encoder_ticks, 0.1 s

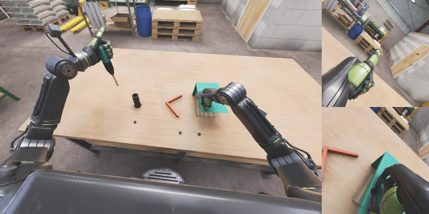R joints 34 38 -35 118 30 -89 39, 483 -183 877, 0 0 -100, 100 9 0, 11, tips 17 29 106, 18 65 108, 6 45 63, -10 43 56, -22 42 51. L joints 26 45 -4 113 59 -45 85, 568 241 1122, 46 -88 -12, -88 -47 2, 0, tips 65 -96 80, 22 -36 65, 5 -34 70, -11 -34 72, -28 -40 76. Torso joints 399. Base. Head 6 54. Camera 96 8 1358, 58 6 -81, 10 -100 0
2430,2477,1649,3392,2389,1037,2496,11,17,29,106,18,65,108,6,45,63,-10,43,56,-22,42,51,2348,2559,2007,3329,2722,1541,3012,0,65,-96,80,22,-36,65,5,-34,70,-11,-34,72,-28,-40,76,399,0,0,2048,2113,2661

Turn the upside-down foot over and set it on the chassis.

2448,2467,1648,3403,2395,1009,2500,15,17,26,106,18,69,108,6,43,71,-10,41,62,-21,40,56,2351,2562,2005,3330,2722,1536,3014,0,65,-96,80,22,-37,62,5,-36,63,-11,-35,67,-28,-40,74,399,0,0,2048,2112,2661
